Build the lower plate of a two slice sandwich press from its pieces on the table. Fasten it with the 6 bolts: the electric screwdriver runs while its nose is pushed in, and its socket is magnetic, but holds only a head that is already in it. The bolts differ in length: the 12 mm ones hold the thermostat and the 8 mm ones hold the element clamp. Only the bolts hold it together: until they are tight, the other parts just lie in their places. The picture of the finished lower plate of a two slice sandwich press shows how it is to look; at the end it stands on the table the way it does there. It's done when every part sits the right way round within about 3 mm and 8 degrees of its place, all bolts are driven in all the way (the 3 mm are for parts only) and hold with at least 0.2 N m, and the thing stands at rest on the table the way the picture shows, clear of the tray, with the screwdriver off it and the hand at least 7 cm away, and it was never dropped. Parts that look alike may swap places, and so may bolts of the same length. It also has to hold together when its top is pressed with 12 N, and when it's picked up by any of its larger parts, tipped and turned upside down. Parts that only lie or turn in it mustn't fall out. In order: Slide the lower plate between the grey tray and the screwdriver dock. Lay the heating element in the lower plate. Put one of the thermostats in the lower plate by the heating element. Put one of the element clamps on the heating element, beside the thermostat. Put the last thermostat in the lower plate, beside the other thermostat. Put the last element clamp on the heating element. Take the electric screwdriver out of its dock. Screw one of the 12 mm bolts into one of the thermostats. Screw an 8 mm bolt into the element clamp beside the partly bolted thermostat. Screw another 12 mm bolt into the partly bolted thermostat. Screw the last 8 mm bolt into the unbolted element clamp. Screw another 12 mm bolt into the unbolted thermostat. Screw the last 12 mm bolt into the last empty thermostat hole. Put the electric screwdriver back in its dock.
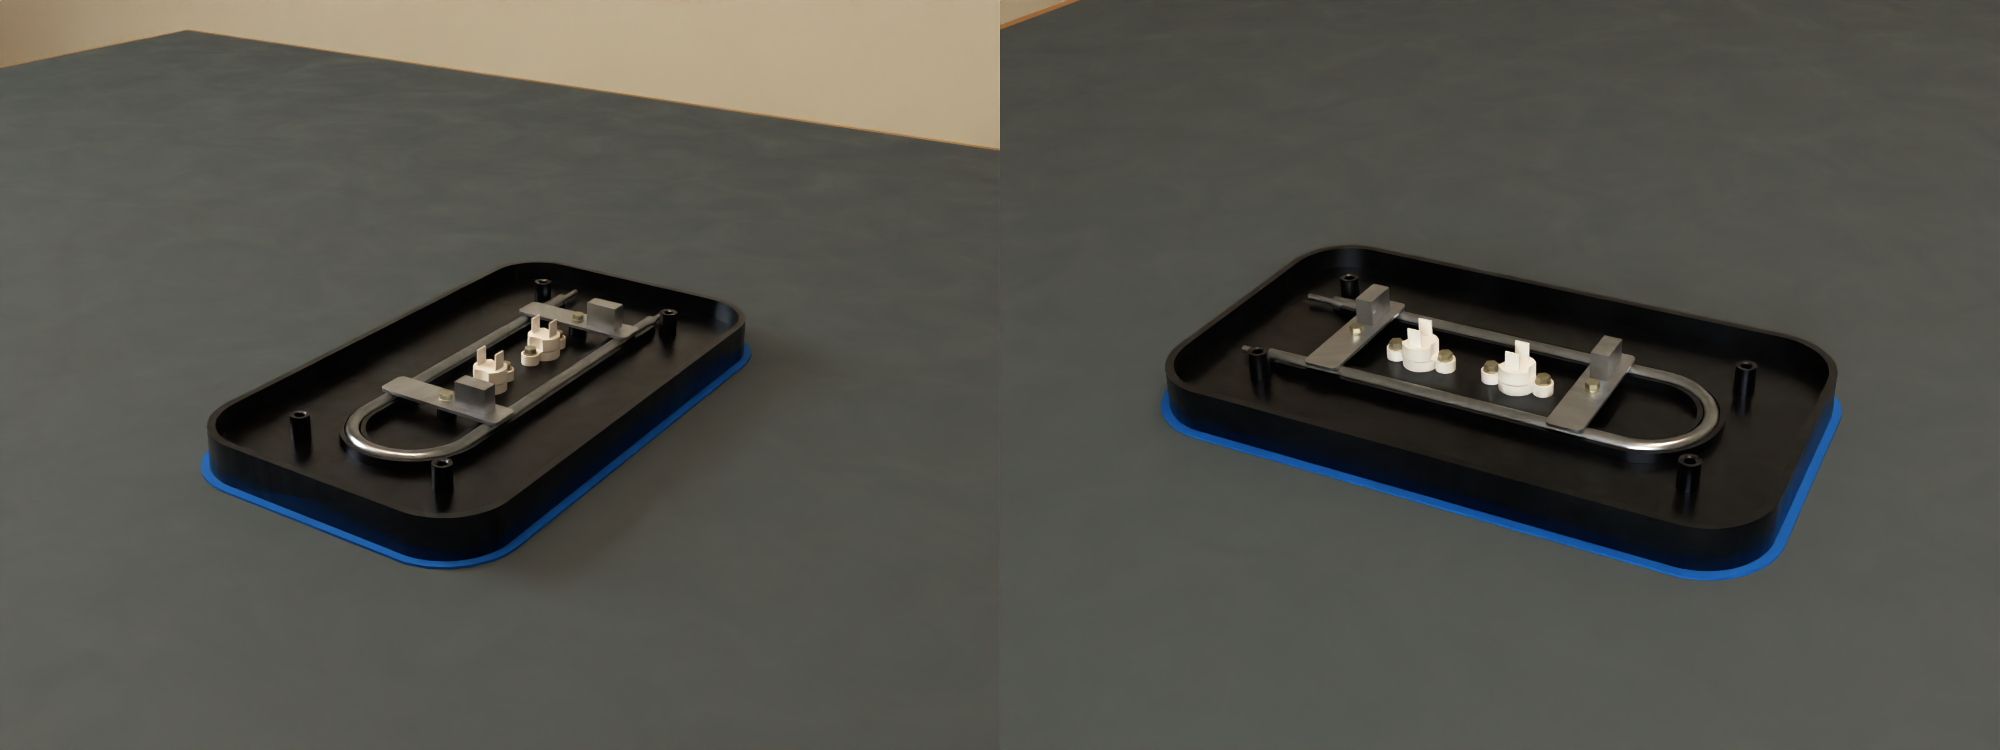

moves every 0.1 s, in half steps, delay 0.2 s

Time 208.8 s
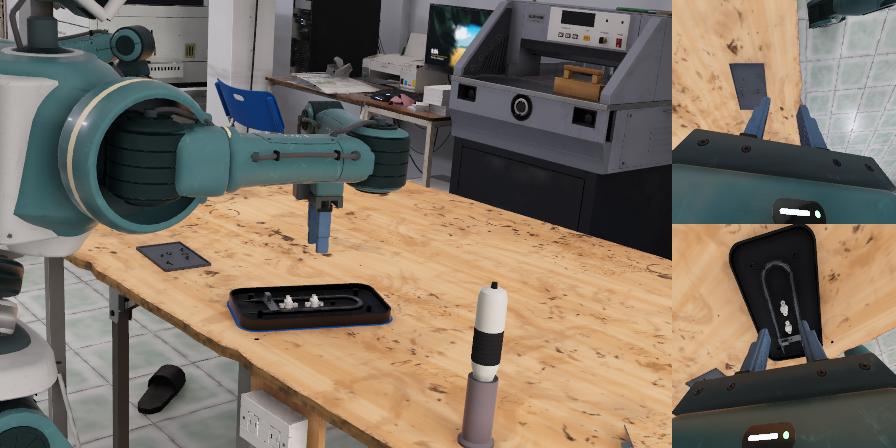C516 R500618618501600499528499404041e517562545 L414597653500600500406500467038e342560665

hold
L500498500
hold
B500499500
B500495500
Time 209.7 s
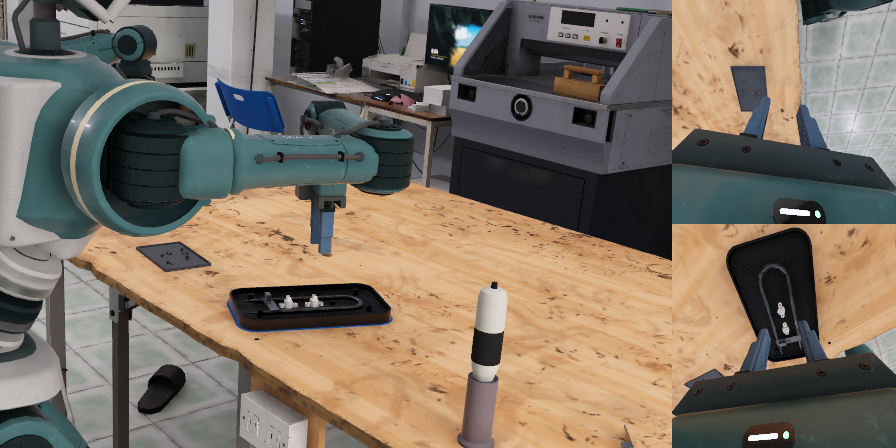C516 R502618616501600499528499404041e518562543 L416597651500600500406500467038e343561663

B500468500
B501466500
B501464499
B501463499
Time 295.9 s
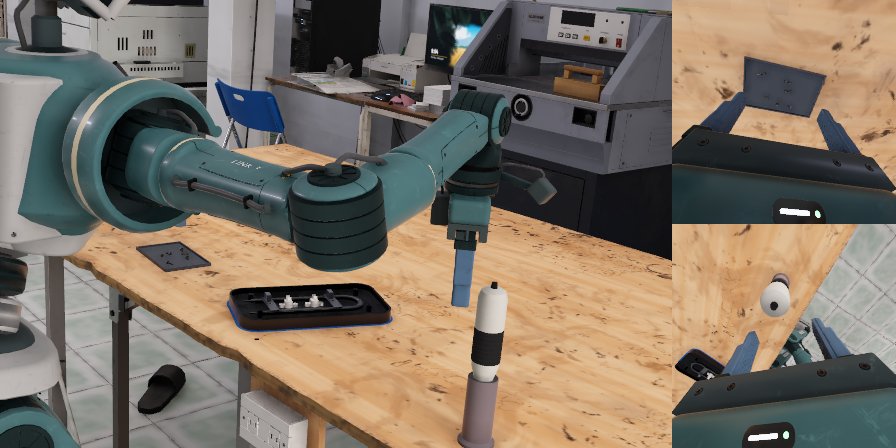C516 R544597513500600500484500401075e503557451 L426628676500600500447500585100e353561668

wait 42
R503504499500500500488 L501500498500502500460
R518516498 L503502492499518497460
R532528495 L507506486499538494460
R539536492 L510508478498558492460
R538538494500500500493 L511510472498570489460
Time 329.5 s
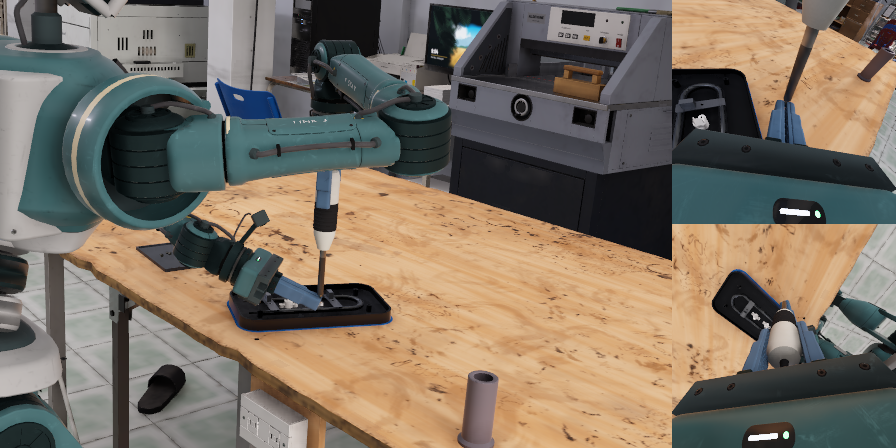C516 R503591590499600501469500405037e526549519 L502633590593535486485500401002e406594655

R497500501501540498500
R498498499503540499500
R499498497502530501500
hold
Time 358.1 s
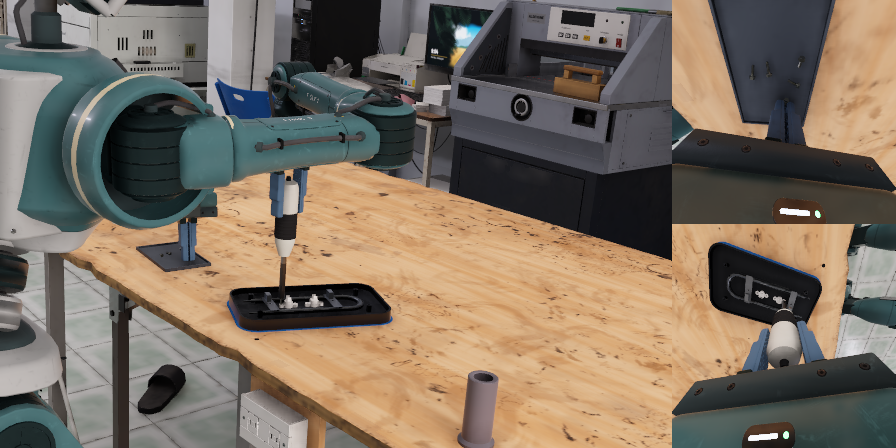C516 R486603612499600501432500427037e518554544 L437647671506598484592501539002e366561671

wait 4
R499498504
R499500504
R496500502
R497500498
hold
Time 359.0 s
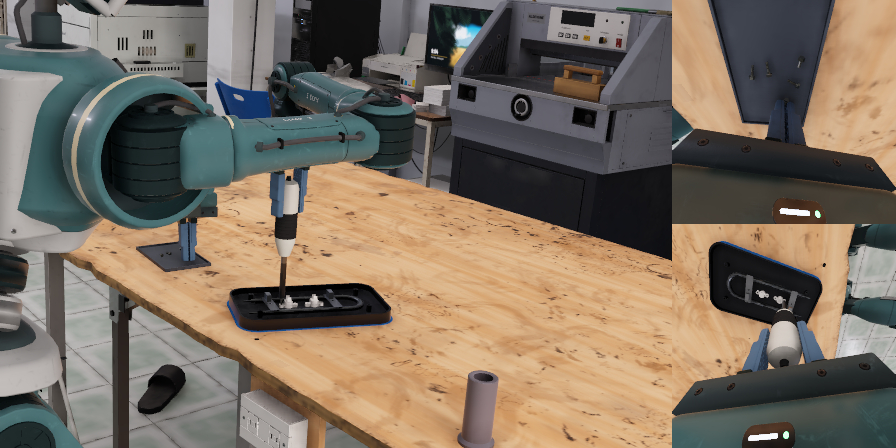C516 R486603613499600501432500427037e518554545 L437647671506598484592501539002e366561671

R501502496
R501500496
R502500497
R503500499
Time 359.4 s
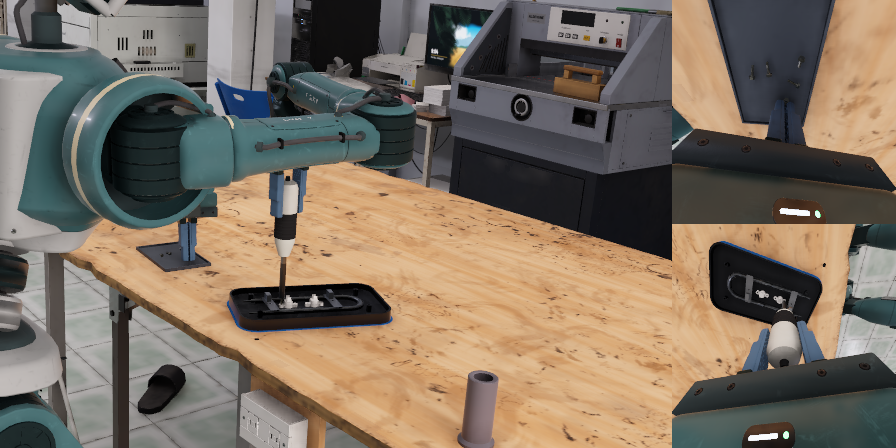C516 R486603613499600502432501427037e518554544 L437647671506598484592501539002e366561671

R504498501
R503498502
R502500504
R499502504
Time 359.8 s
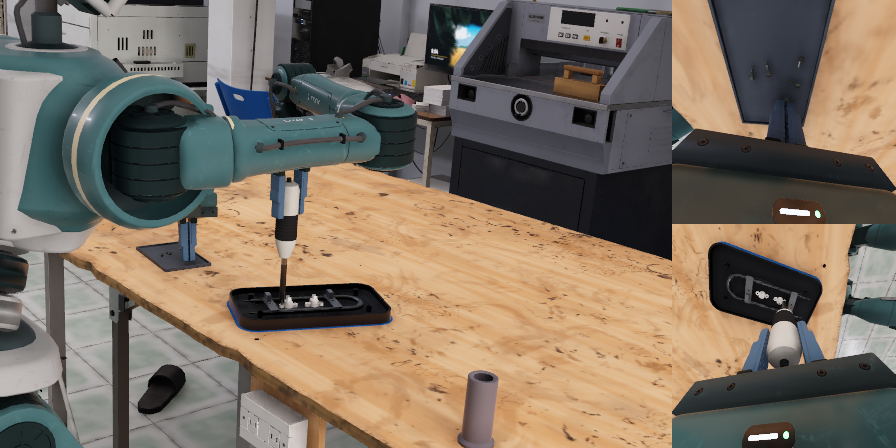C516 R487603612499600501432500427037e518554544 L437647671506598484592501539002e366561671

R498502503
R496500502
R496500499
R497500498
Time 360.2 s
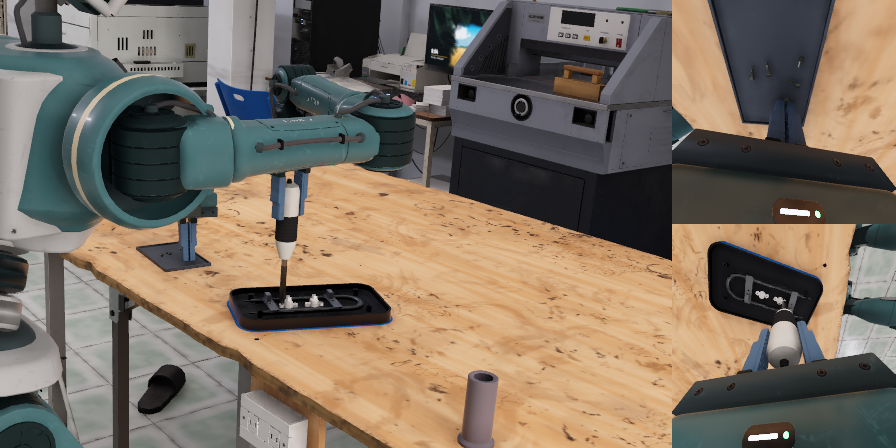C516 R487604613499600500432499427037e518555545 L437647671506598484592501539002e366561671

R497500498
R501502498
hold
hold
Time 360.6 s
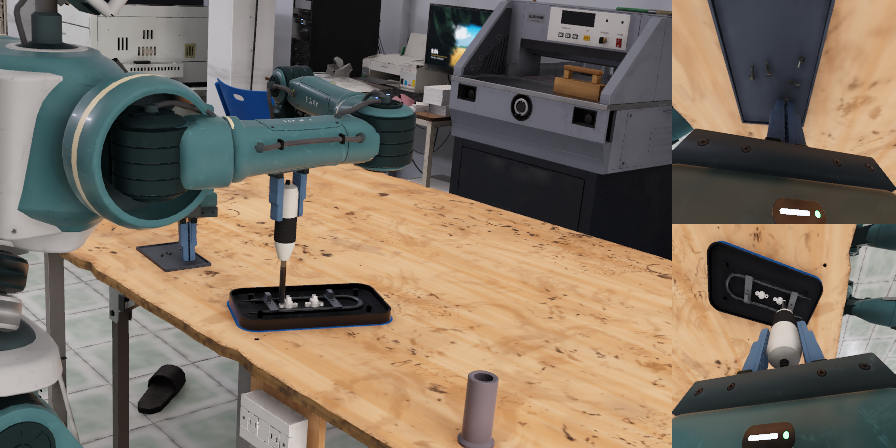C516 R486604613499600501432500427037e518555545 L437647671506598484592501539002e366561671

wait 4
R500504500
R500506500
R500508500
hold
hold
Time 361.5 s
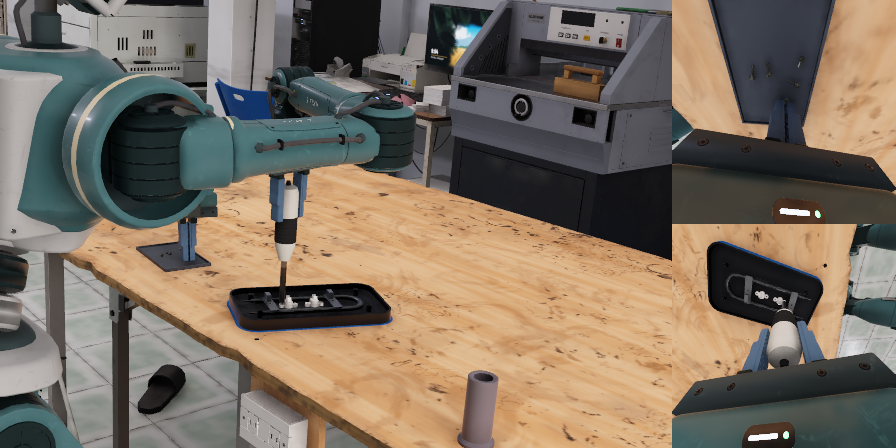C516 R486605613499600501432500427037e518555544 L437647671506598484592501539002e366561671

R500506500
R500508500
hold
hold
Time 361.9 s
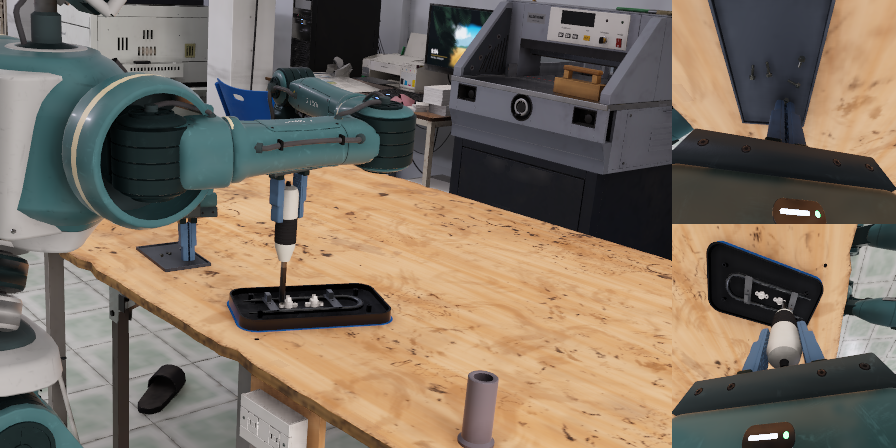C516 R486605613499600501432500427037e518555544 L437647671506598484592501539002e366561671

hold
hold
R500508500
hold
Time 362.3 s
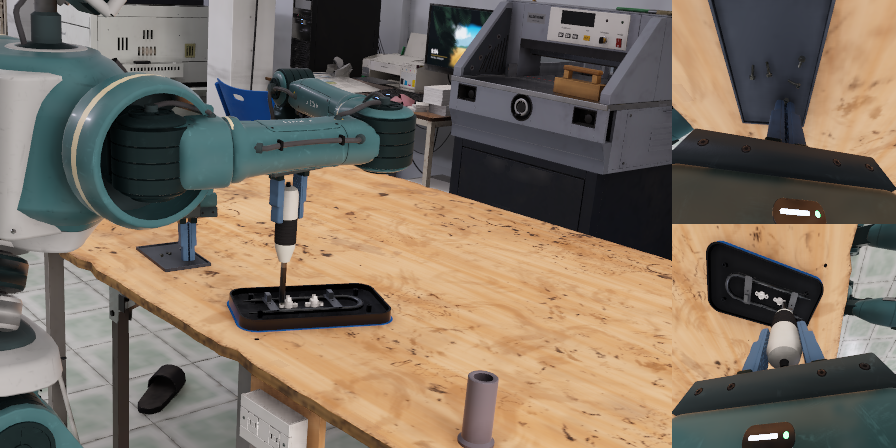C516 R486605613499600501432500427037e518555544 L437647671506598484592501539002e366561671

hold
hold
hold
R500508500
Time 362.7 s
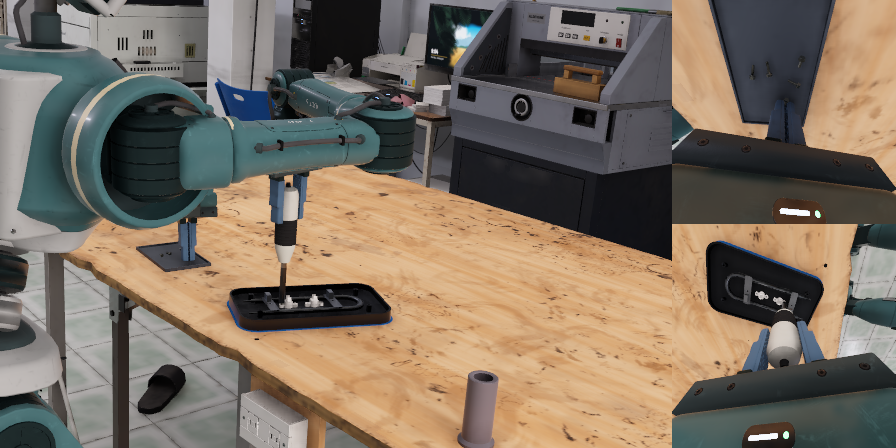C516 R486605613499600501432500427037e518555544 L437647671506598484592501539002e366561671

hold
hold
hold
hold
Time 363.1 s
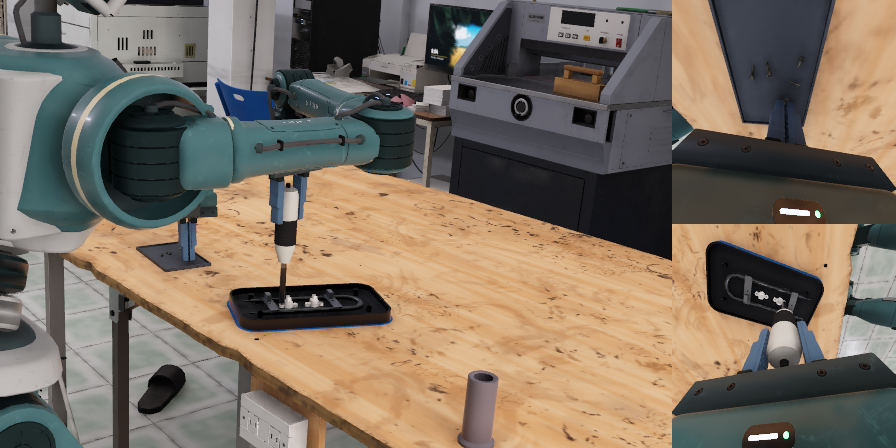C516 R486606613499600501432500427037e518556544 L437647671506598484592501539002e366561671

R500508500
hold
hold
hold
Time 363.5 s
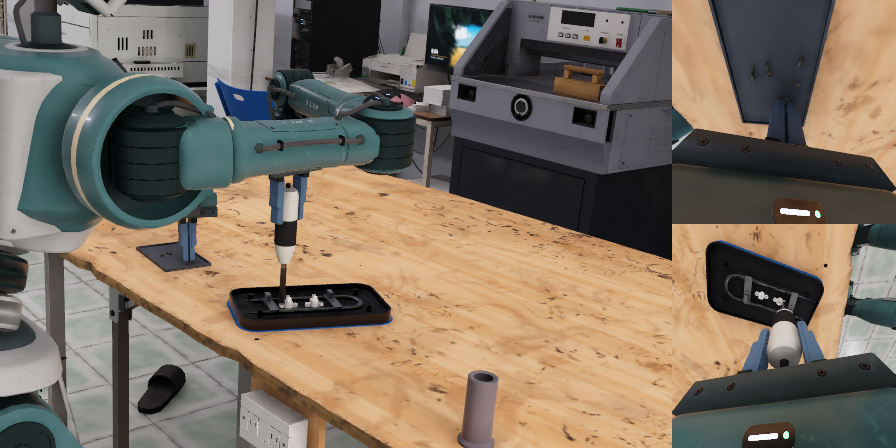C516 R486606613499600501432500427037e518556544 L437647671506598484592501539002e366561671

hold
R500508500
hold
hold
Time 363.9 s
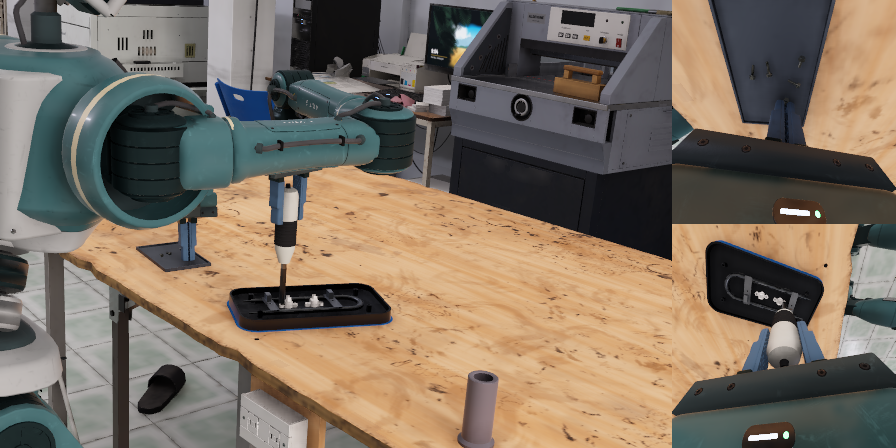C516 R486606613499600501432500427037e518556544 L437647671506598484592501539002e366561671

hold
hold
hold
R500508500
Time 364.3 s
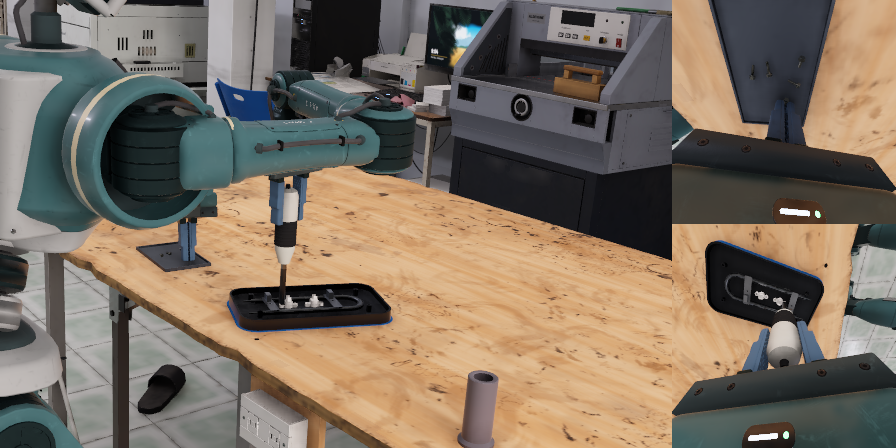C516 R486606613499600501432500427037e518556544 L437647671506598484592501539002e366561671

hold
hold
hold
hold
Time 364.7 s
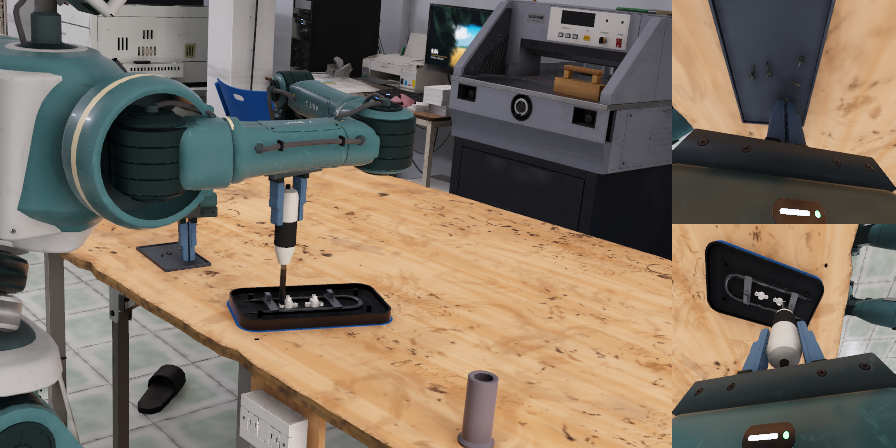C516 R486606613499600501432500427037e518556544 L437647671506598484592501539002e366561671

R500508500
hold
hold
hold
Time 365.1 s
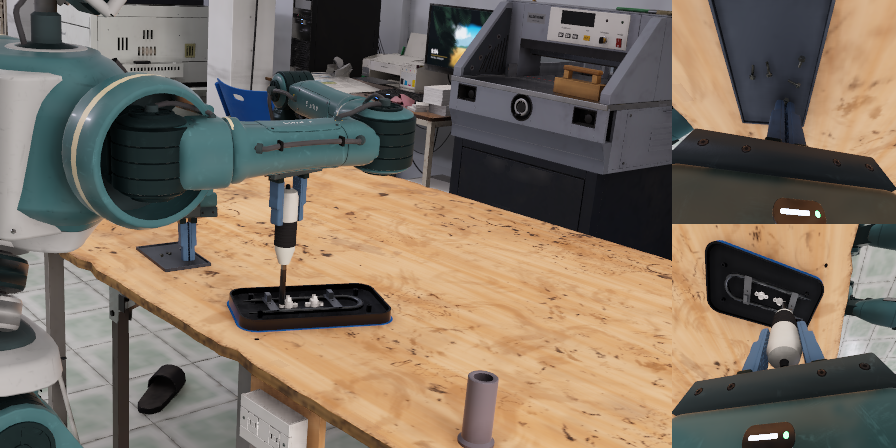C516 R486606613499600501432500427037e518556544 L437647671506598484592501539002e366561671

hold
hold
R500508500
hold
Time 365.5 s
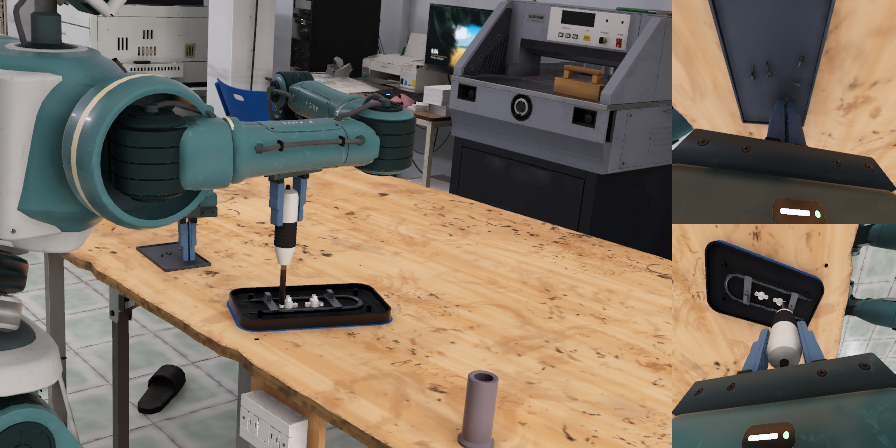C516 R486606613499600501432500427037e518556544 L437647671506598484592501539002e366561671

hold
hold
hold
hold
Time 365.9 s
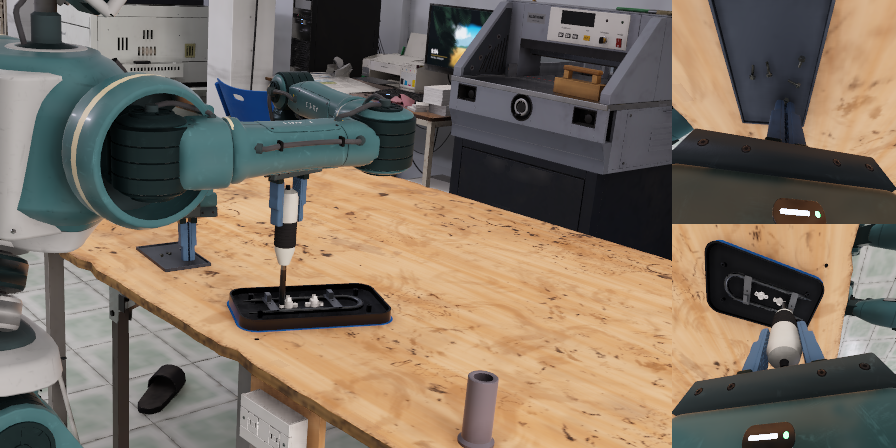C516 R486607613499600501433500426037e518556544 L437647671506598484592501539002e366561671

hold
hold
hold
Re499536502
Le500500500
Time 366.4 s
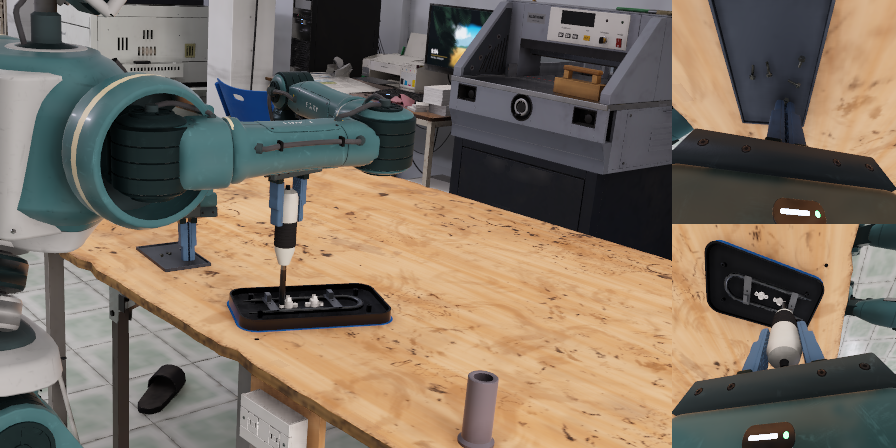C516 R486607613499600501432500427037e518556544 L437647671506598484592501539002e366561671

hold
hold
hold
hold
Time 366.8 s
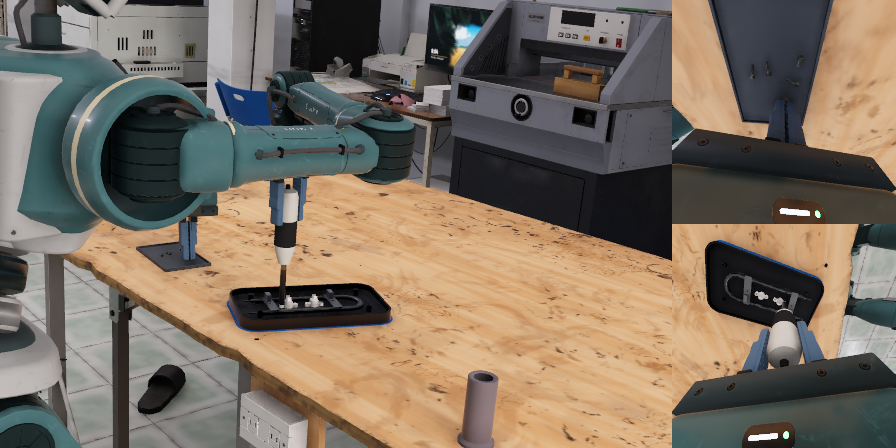C516 R486606613499600501432500427037e518559545 L437647671506598484592500539002e366561671

hold
hold
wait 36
R500502500 L500486500
R500496500 L500464500
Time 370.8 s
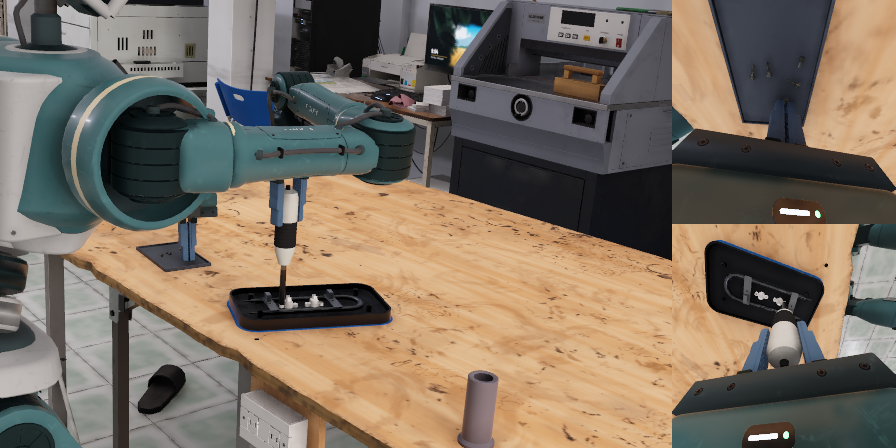C516 R486607613499600501432500427037e518559545 L437647671506598484592500539002e366561671

R500486500 L506446494501506496500
R500476500 L514440483501514491500
R502456497 L528450461505528482500
R505438492 L548468438509544468500
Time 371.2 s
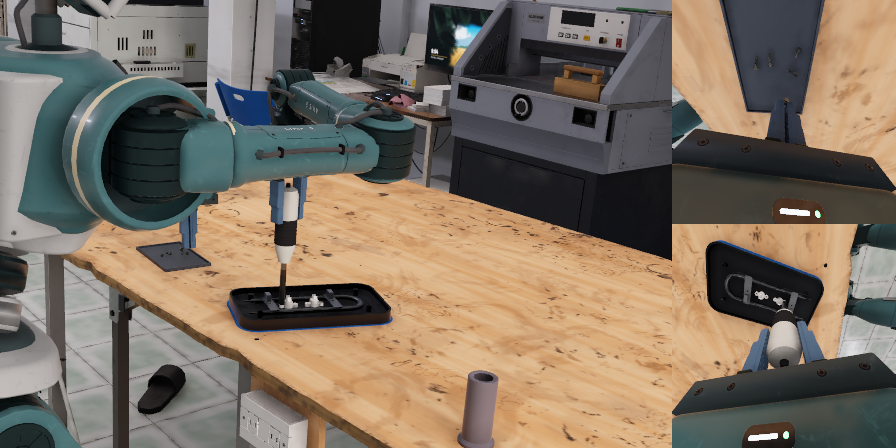C516 R486605613499600501432500427037e518559545 L438639671508598484593498536002e363559671

R519438474 L562486421514556461500e503500499
R536446452 L564494413516562458500
R548460434e528470428 L567498410519562457500
R553472427 L565500409521560457500e527514503
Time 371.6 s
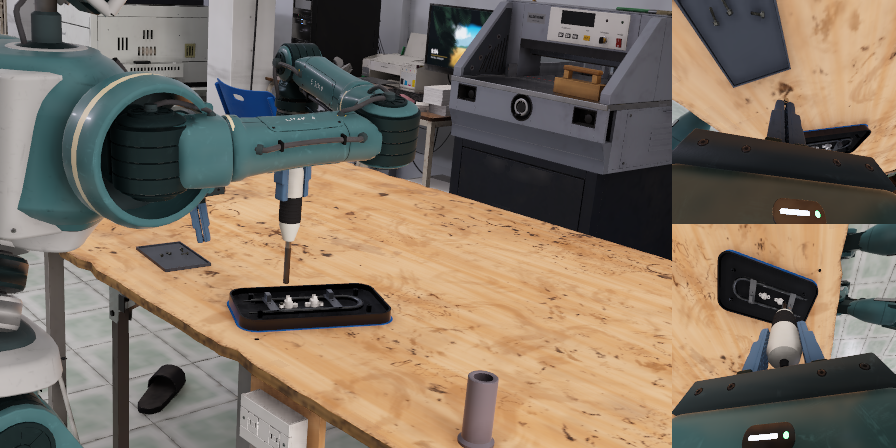C516 R489594609499600501432500427037e519553543 L448633657525596486597475503002e362558671

R546476434 L567498410526558457500
R535482447 L565498411529556457500
R524486463 L564500413533554457500
R516492475 L563502415536552457500
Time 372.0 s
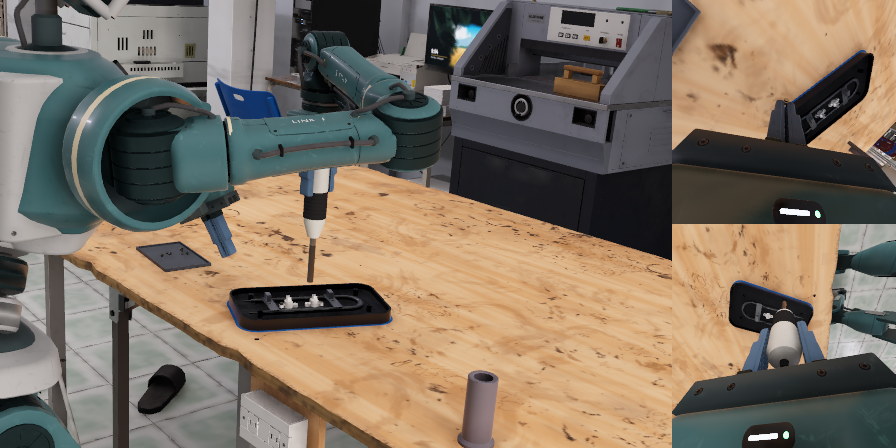C516 R499588595499600501432500427037e524550527 L462633638547587486576452457002e368561671

R514494483 L564500413540550457500
R508494488 L565496411542546458500
R504496493 L565494411545542458500
L565494411547540457500
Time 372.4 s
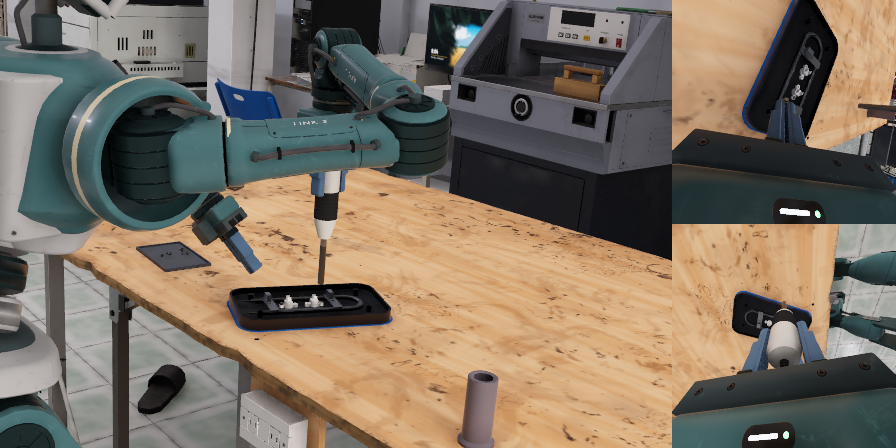C516 R503587590499600501432500427037e526550520 L476632620567573486537451421002e379568671

L564496413552538458500
R500498500 L563496415555534457500
L557500428546528463500
L550506446532520473500
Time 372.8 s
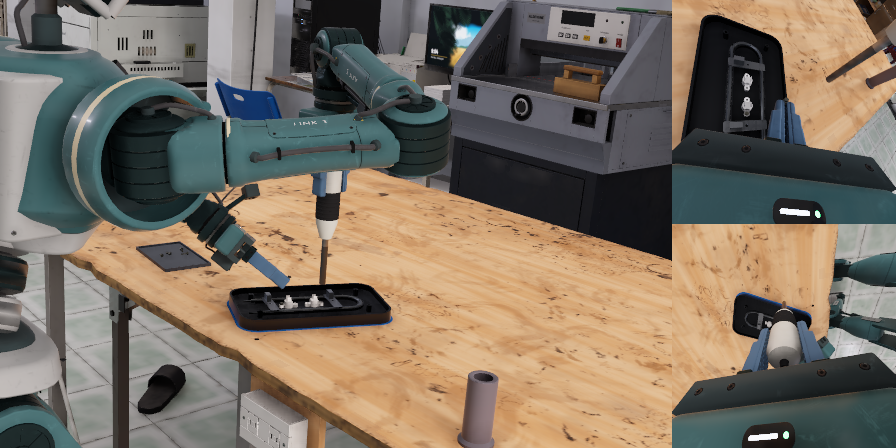C516 R503587589499600501432500427037e526550520 L490631601582555487500477403002e395580665

L540510469519510486500
L530510484509504494500
L520508494504502498500
L513506499
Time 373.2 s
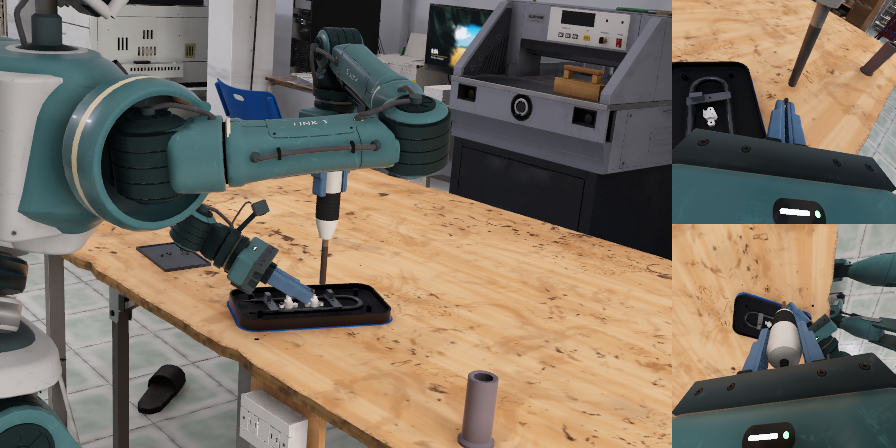C516 R503587589499600501432500427037e526550520 L499632591589544487485499401002e407588658

L506504499
L503502499
hold
L500500500
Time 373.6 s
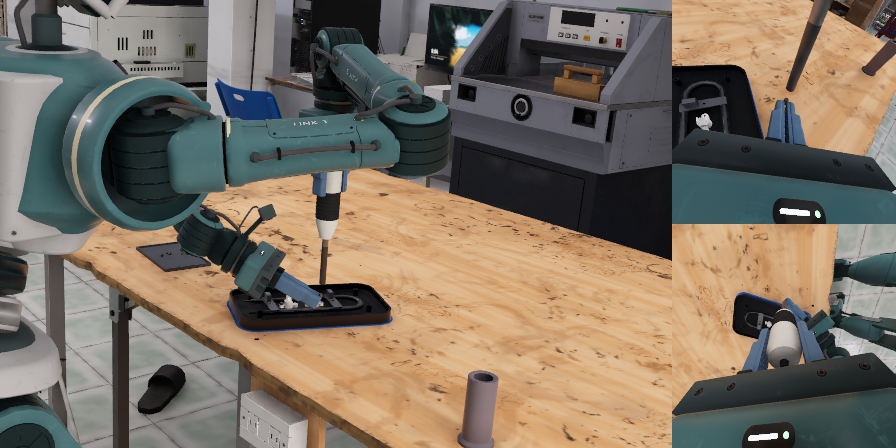C516 R503587589499600501432500427037e526550520 L502633590589543486485500401002e409589656

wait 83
R498502499
R497506501
R499510502
R499508502
R498508499
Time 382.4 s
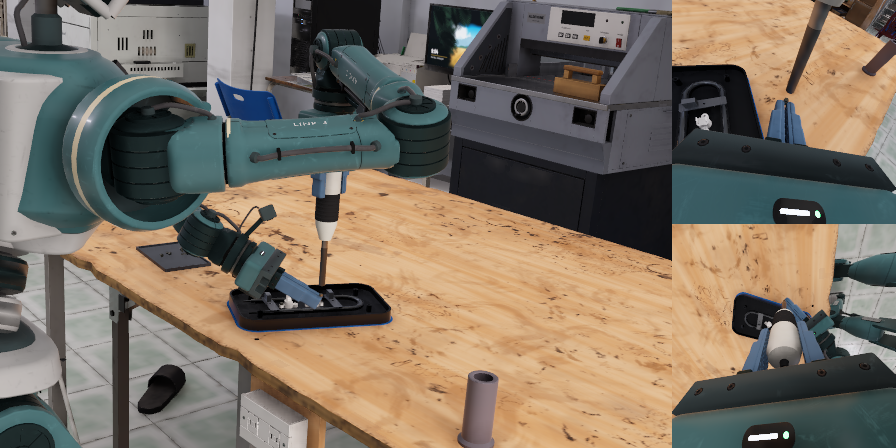C516 R503588589499600501432500427037e526550519 L502633590589543486485500401002e410589656

R499508497
R501506498
R500504500
R500504500
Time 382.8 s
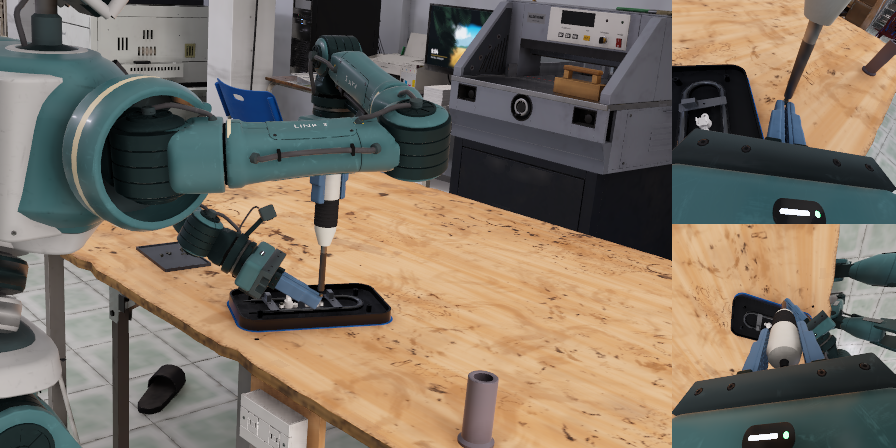C516 R503590589499600501432500427037e526551519 L502633590589543486485500401002e410589656

R500504500
R500502500
hold
R498502499
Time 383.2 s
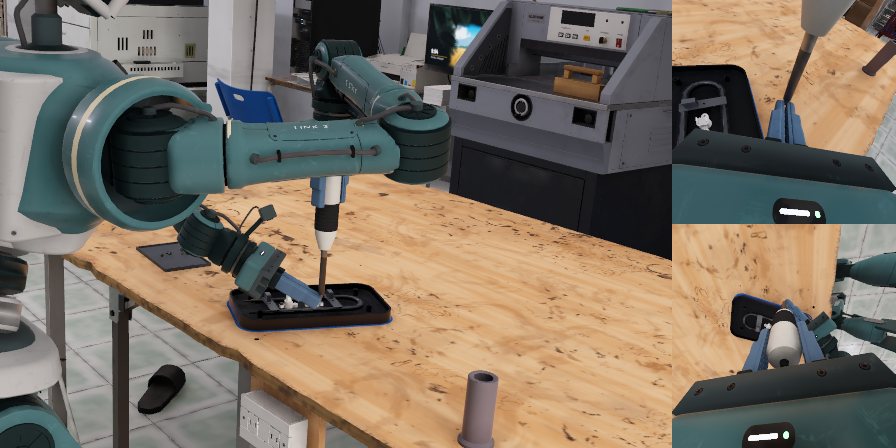C516 R503591589499600501432500427037e526552519 L502633590589543486485500401002e410589656

hold
R500496500
hold
hold
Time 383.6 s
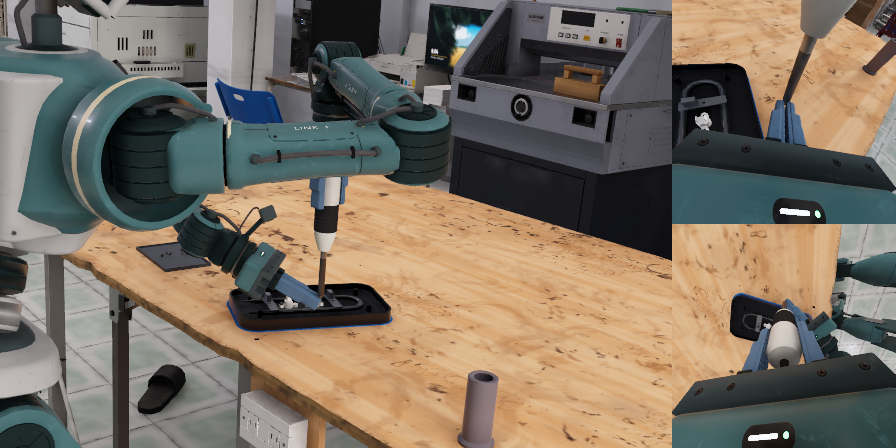C516 R503592589499600501432500427037e526552519 L502633590589544486485500401002e410589656

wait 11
R499500502
hold
hold
R498500499
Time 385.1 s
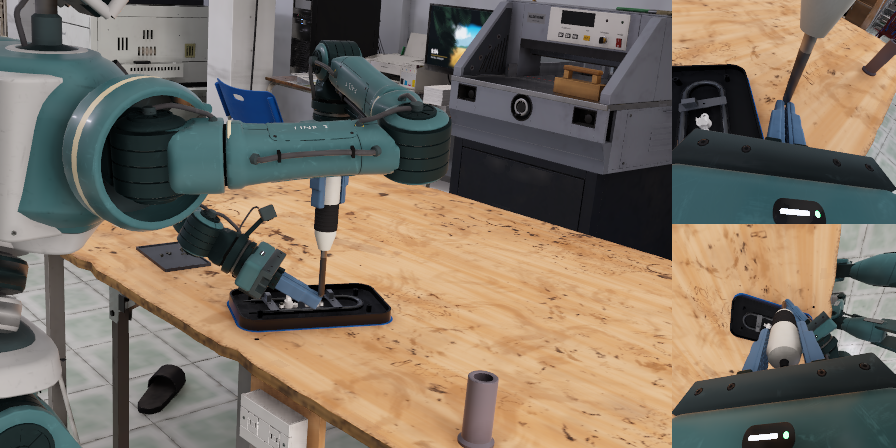C516 R503591589499600501432500427037e526552519 L502633590589543486485500401002e410589656

hold
R499500497
R502500497500490500500
R503500499500474500500
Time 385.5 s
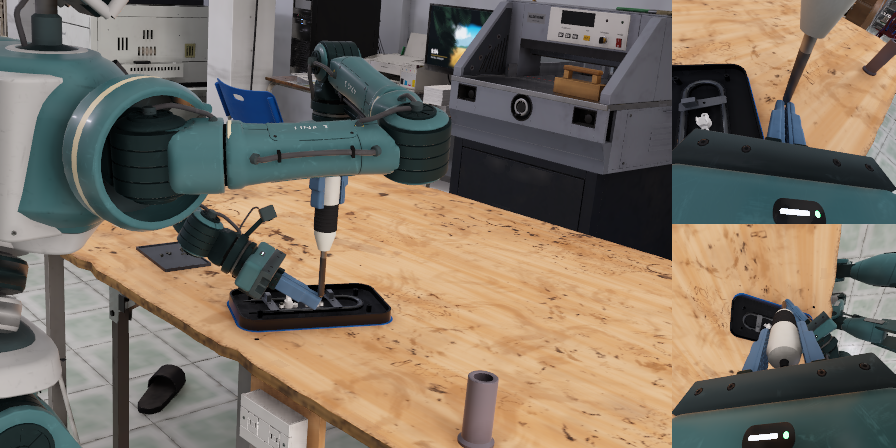C516 R503592589499600501432500427037e526552519 L502633590589544486485500401002e410589656

R503500502500464500500
R502500504498460499500
R499500504498460499500
R496500502500460500500
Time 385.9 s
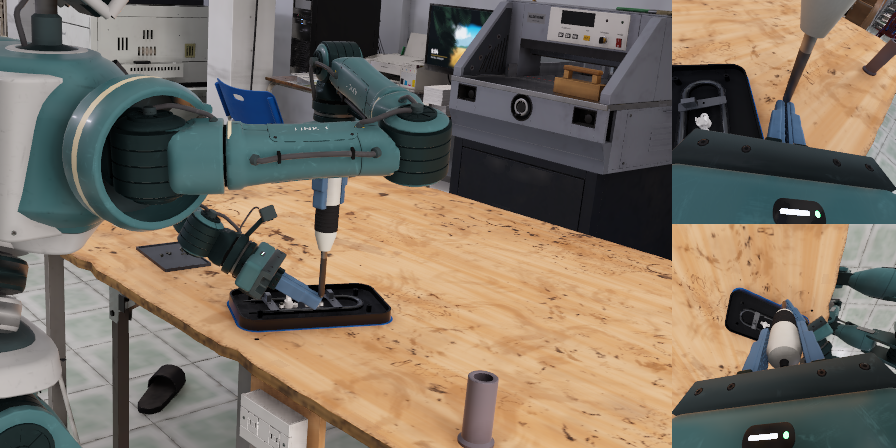C516 R503592589499600501444500417037e526553519 L502633590589544486485500401001e410589656

R497498501500460500500
R498498499502460501500
R501500498502470501500
R501500498500486500500
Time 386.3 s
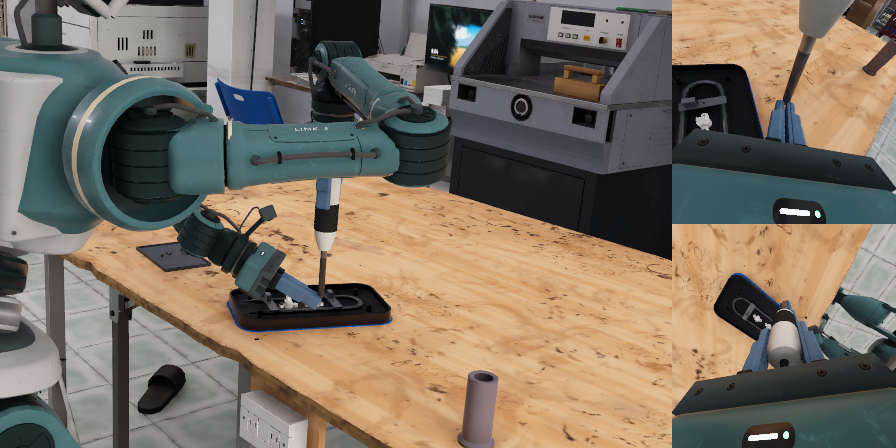C516 R503592590499600500471500404037e526553520 L502633590589544486485500401002e410589656

R500500500500496500500
hold
hold
Re500524507
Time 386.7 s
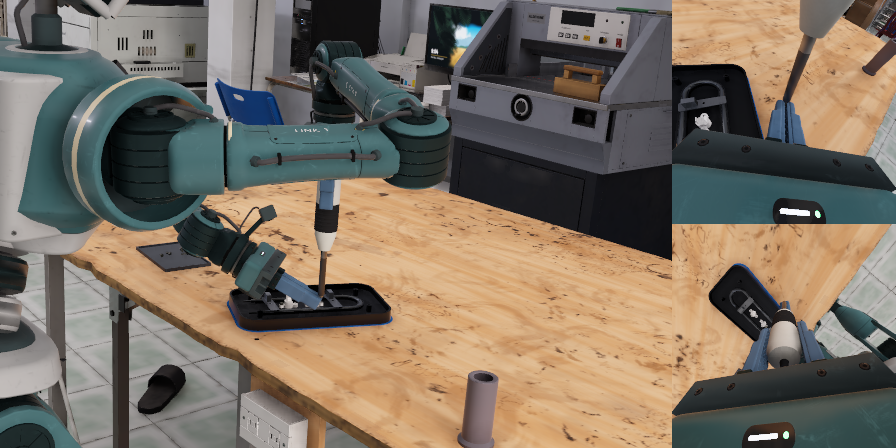C516 R503592590499600500484500401037e526553520 L502633590589544486485500401001e410589656

hold
hold
hold
hold
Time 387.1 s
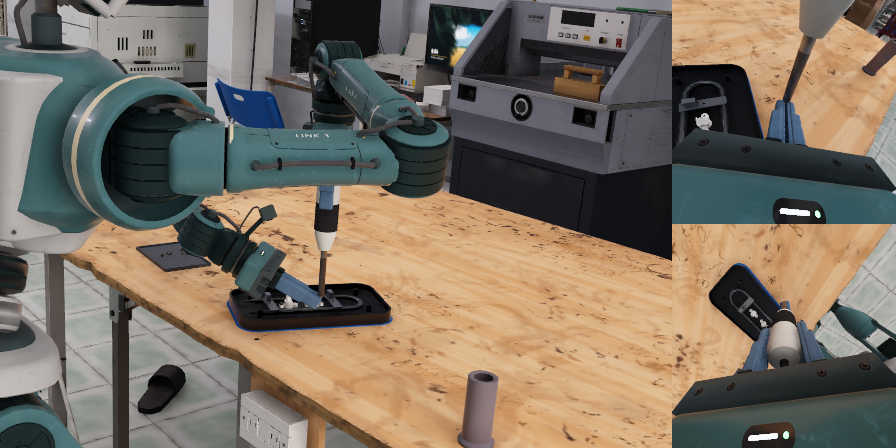C516 R503592590499600500484500401037e526556521 L502633590589544486485500401001e410588656

hold
hold
hold
R498498499500494500500
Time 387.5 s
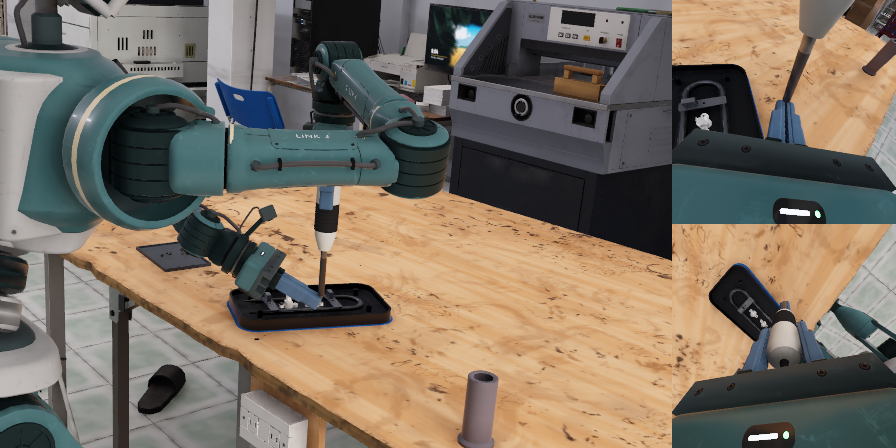C516 R503592590499600500484500401037e526557521 L502633590589544486485500401001e410588656

R497498501500480500500
R497498501500466500500
R498500499500460500500
R501500498500458500500
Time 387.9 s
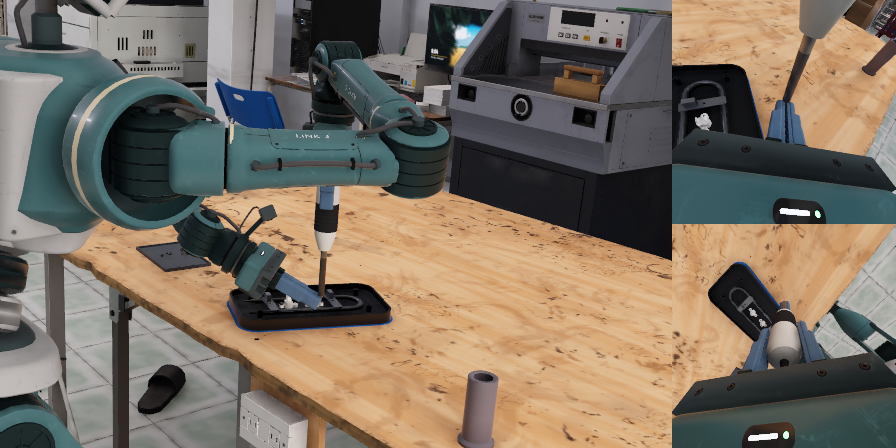C516 R503592590499600500490500400037e526557521 L502633590589543486485500401001e410588656

R503498499499460502500
R502498501499460502500
R499500502498460499500
R497500501498466499500
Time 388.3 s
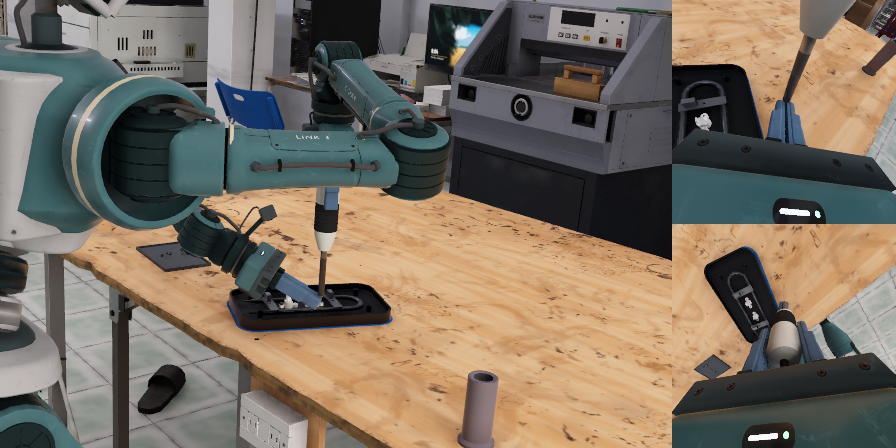C516 R503592590499600501520501402037e526557521 L502633590589543486485500401001e410588656

R497498501500482500500
hold
R500498500
hold
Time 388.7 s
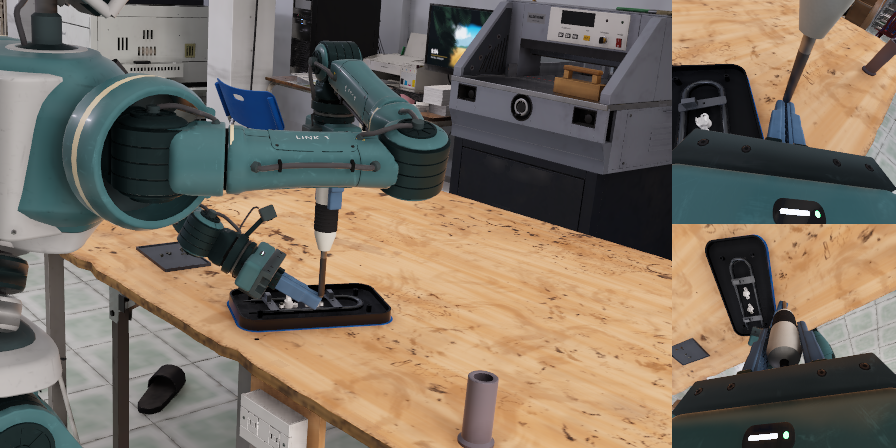C516 R503592590500600500541500409037e526557521 L502633590589543486485500401001e410588656

Re501510503
hold
hold
hold
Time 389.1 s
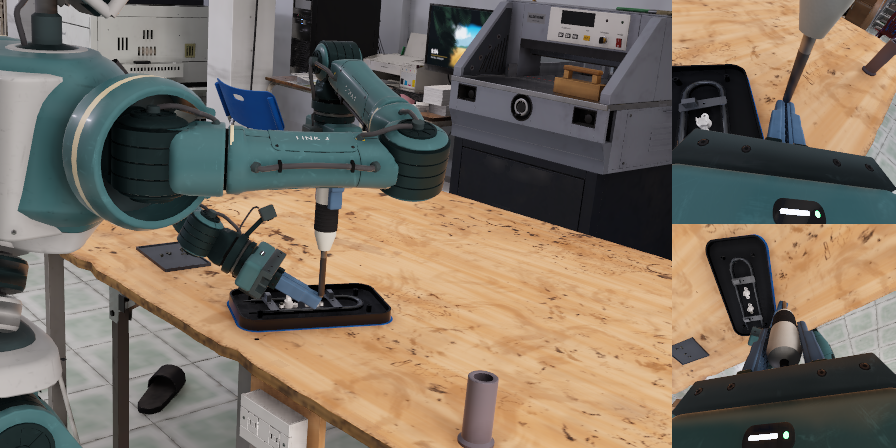C516 R503592590500600500541500409037e526558521 L502633590589543486485500401001e410589656

hold
hold
hold
hold
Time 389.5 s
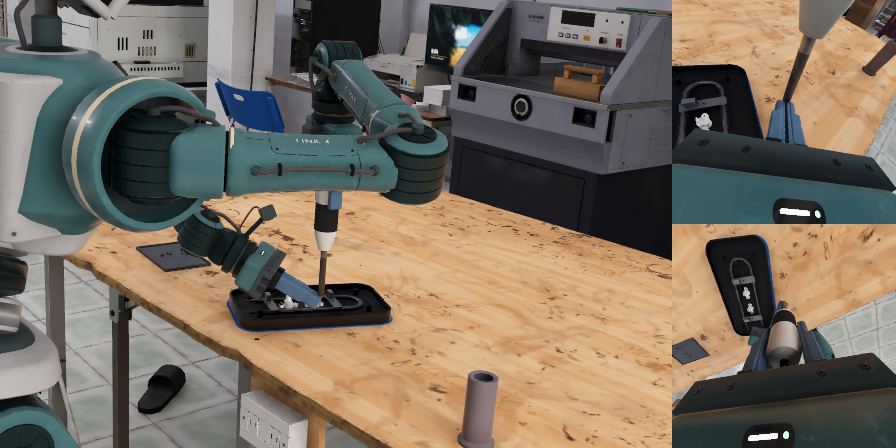C516 R503592590500600500541500409037e526559521 L502633590589543486485500401001e410589656

hold
hold
R497498501500488500500
R497498501500472500500
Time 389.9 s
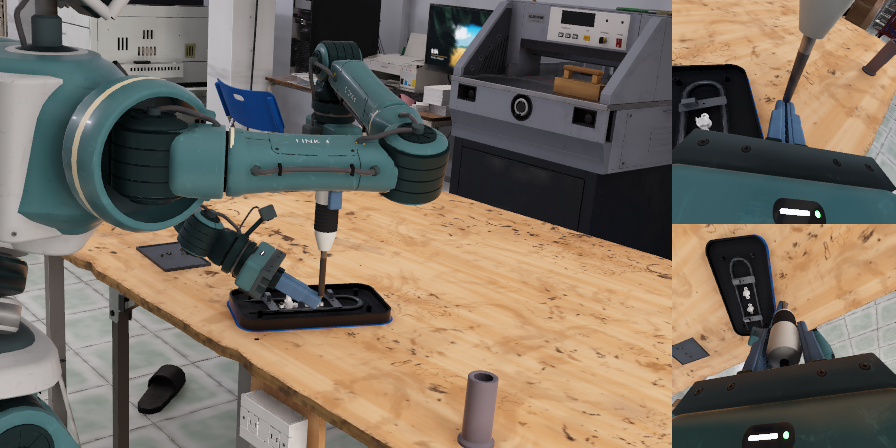C516 R503592590500600500541500409037e526559521 L502633590589543486485500401001e410589656

R497498501500462500500
R499500497500460500500
R501498498500460500500
R502498501499460502500
